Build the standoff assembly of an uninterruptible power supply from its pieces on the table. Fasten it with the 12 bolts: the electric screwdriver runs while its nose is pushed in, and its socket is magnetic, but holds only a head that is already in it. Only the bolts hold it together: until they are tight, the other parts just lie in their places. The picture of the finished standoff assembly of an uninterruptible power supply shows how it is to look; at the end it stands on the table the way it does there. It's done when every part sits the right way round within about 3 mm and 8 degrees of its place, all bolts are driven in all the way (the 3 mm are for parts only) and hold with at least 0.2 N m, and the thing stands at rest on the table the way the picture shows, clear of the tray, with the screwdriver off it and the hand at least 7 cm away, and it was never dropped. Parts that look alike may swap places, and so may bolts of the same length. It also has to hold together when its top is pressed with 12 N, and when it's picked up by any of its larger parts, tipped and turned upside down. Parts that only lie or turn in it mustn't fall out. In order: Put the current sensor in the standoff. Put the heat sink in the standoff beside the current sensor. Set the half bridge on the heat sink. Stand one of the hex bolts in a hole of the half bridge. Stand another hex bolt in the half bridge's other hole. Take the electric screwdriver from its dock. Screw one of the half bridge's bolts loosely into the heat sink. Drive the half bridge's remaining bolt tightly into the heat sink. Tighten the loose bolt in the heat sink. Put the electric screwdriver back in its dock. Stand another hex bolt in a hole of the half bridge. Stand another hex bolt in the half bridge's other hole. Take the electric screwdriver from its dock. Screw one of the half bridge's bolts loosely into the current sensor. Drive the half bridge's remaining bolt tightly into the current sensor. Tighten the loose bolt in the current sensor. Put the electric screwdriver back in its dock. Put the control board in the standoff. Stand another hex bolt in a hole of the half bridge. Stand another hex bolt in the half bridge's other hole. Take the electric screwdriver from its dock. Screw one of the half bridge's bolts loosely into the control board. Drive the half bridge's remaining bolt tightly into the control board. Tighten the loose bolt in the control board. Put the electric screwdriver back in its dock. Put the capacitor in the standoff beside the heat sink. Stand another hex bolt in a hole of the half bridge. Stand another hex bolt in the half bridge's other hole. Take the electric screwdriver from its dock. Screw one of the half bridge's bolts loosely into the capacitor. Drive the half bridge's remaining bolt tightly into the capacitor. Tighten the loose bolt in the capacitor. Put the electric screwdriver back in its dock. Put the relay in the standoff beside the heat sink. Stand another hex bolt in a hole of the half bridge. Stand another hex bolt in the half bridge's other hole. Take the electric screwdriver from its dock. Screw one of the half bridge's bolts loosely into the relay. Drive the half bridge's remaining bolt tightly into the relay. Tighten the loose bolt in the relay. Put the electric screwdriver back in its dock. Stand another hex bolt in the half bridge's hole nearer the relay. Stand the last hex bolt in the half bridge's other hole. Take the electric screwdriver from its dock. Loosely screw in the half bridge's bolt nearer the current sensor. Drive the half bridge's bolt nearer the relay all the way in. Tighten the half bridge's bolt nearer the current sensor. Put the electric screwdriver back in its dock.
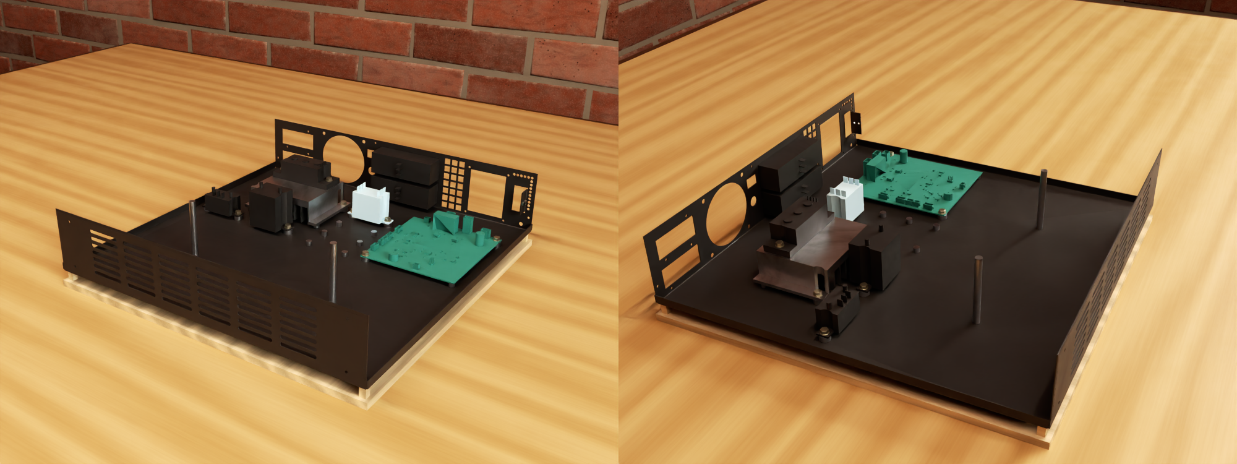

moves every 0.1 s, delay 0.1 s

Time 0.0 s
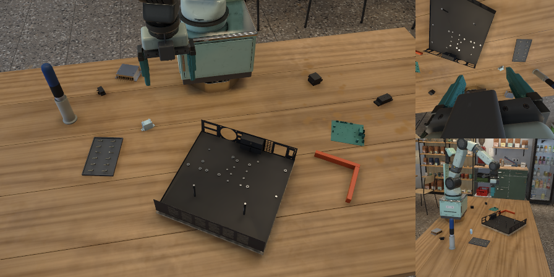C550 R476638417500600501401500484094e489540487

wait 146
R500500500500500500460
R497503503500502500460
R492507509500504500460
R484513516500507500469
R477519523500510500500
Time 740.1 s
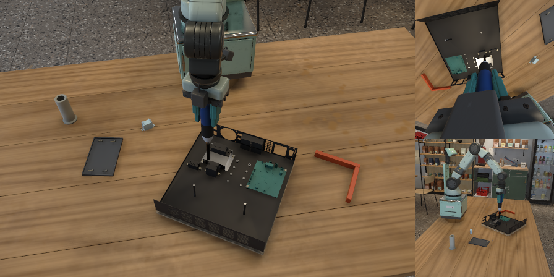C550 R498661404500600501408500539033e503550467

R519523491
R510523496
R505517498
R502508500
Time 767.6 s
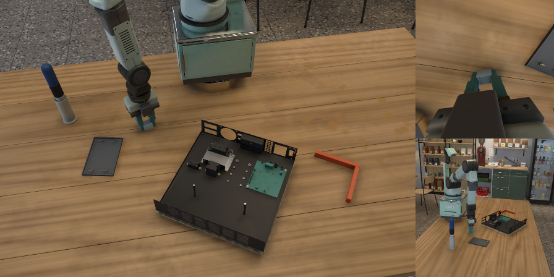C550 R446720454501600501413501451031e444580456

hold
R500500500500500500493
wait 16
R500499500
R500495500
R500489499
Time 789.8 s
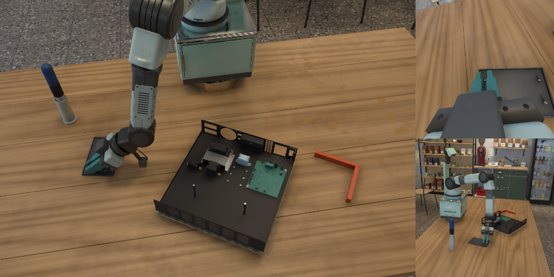C550 R408718410423564492490500599012e471603432

hold
hold
R500500500500500500497
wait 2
R500500500500500500497
hold
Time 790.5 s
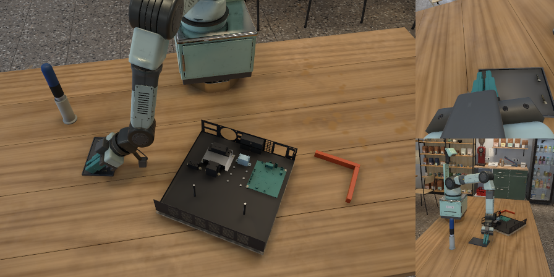C550 R408718410423564492490500599006e471603432

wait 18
R500497500
R500492500
R506486499501497499500
R516479499505492496500
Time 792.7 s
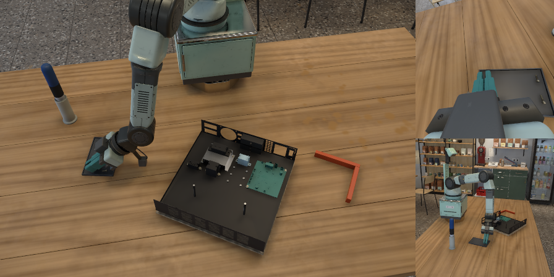C550 R408716410423564492489500599006e472601432

R527479499508486493500
R538488498510479491500
R545495498512474491500
R548497498513473493500
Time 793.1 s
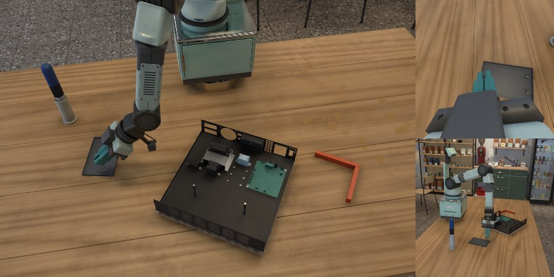C550 R419709410432572484468492595006e476588436

R550497499514472495500
R550497500516472497500e523484505
R550497500517471499500
R551497500518470500500
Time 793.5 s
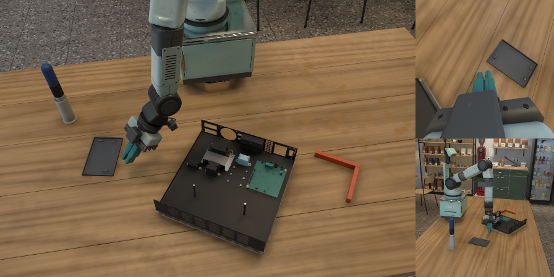C550 R441707409447581475432477569006e484580439

R550496500518471501500
R549496501518472502500
R551496501519470503500
R550496502519470503500
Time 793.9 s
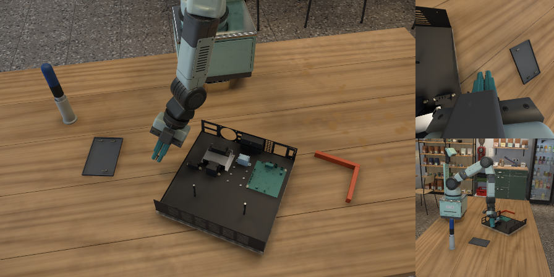C550 R463706410457587476410463524006e506576441

R551496502519470502500
R551496502520470503500
R549496503520471504500
R551496503522470504500
